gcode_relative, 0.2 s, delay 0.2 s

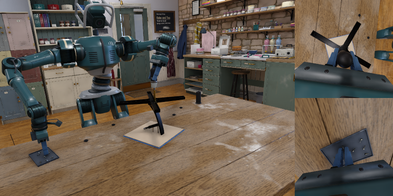R 407 -437 20, 1 0 -100, 100 3 1, 7. L 530 125 322, -5 -43 -90, -100 10 1, 34. Base. Camera 1445 -425 515, -84 47 -27, 50 86 -6

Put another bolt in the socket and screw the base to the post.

T1 G91 G1 X-0.1 Y0.0 Z-2.3 A0.0 B0.0 C0.0 S8.7
T2 G91 G1 X2.1 Y-2.7 Z-1.0 A0.0 B0.0 C0.0 S0.0
